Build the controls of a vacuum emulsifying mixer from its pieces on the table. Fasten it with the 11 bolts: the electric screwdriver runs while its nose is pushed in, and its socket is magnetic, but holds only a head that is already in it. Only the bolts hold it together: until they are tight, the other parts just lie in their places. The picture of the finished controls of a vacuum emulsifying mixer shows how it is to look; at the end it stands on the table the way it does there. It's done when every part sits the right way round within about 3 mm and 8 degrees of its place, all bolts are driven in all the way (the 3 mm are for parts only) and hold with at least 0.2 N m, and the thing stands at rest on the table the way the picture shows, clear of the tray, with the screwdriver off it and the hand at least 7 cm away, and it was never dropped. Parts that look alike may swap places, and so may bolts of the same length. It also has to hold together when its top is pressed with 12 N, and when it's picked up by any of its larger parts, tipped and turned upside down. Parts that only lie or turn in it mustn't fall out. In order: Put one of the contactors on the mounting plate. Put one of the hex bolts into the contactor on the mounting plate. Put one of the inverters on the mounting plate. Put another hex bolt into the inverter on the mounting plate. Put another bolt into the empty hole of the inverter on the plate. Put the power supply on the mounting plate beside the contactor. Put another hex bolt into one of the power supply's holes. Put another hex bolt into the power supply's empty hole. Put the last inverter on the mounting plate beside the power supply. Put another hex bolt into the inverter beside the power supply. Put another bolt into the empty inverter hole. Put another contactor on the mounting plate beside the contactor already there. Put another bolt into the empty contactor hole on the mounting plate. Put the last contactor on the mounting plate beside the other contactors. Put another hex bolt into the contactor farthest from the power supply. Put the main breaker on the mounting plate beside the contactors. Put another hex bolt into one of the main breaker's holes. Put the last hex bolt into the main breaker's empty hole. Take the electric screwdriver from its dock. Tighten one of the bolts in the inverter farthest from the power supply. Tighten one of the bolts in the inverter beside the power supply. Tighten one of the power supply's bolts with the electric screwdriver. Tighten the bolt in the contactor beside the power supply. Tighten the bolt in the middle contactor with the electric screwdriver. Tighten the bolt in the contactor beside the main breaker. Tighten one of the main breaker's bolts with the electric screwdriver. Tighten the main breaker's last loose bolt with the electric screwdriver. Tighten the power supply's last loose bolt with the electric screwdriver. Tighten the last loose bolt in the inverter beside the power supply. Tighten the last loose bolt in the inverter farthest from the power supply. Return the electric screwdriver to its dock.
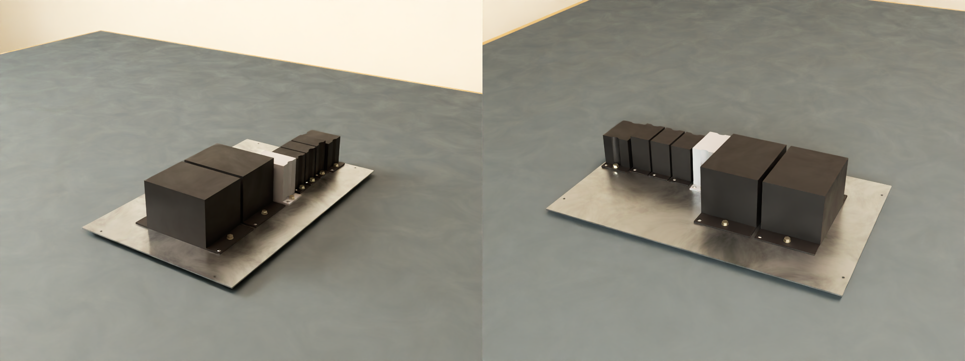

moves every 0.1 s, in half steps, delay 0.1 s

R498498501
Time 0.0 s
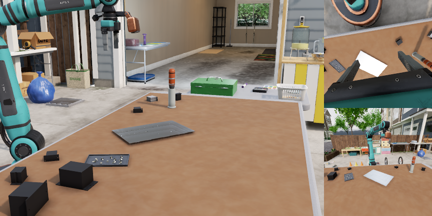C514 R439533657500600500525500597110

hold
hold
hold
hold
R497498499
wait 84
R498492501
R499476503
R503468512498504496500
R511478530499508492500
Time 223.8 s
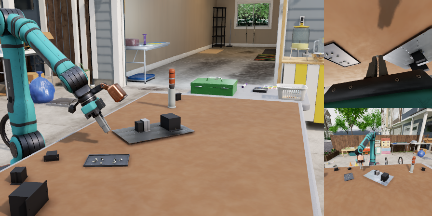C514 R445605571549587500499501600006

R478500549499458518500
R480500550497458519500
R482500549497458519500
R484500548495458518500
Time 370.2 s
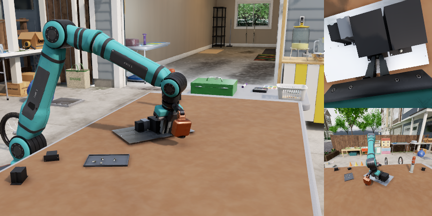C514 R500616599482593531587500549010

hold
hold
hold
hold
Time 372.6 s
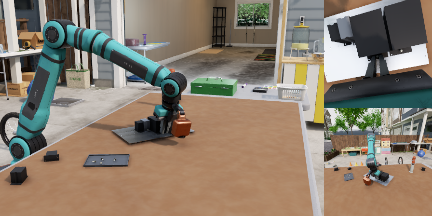C514 R500616599482593531587500549010

hold
hold
hold
hold
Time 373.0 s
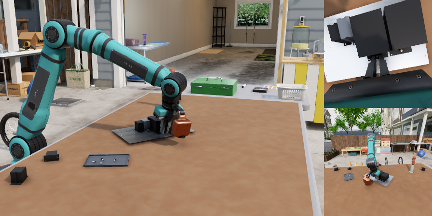C514 R500616599482593531587500549010

hold
hold
hold
hold
hold
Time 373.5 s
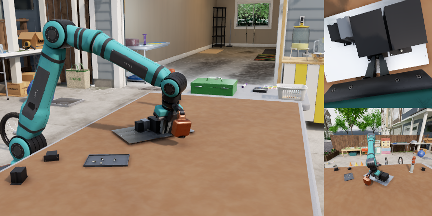C514 R500616599482593531587500549010

hold
hold
hold
hold
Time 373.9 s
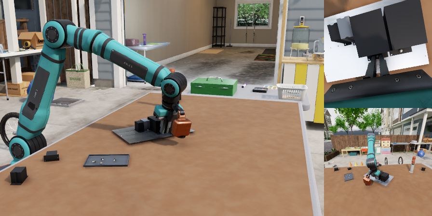C514 R500616599482593531587500549010

hold
hold
hold
hold
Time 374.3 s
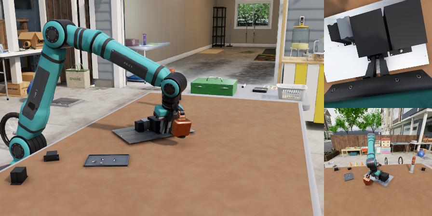C514 R500616599482593531587500549010

hold
hold
hold
hold
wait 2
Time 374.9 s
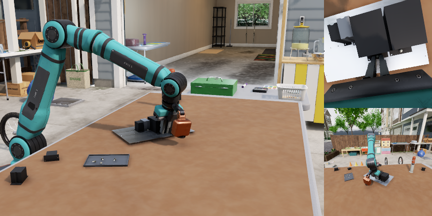C514 R500616599482593531587500549010

hold
hold
hold
hold
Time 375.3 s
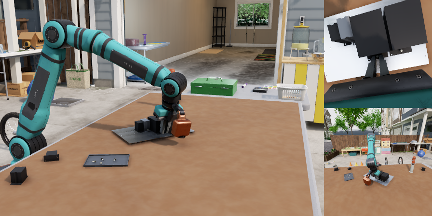C514 R500616599482593531587500549010

hold
R501486497
R503470492
R503450481497500499500
